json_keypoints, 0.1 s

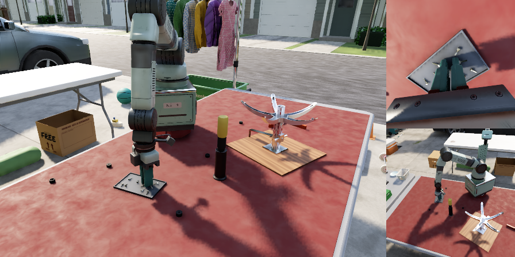R -132 -445 18, 0 0 -100, 44 -90 0, 10. Camera -134 -1239 548, 18 90 -40, 98 -19 1
{"arm": {"points": [-131.7, -444.2, 137.8, -138.5, -431.1, 17.8, -125.2, -458.0, 17.9]}}

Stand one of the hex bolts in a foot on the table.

{"arm": {"points": [-131.7, -444.2, 134.2, -138.5, -431.1, 14.1, -125.2, -458.0, 14.2]}}
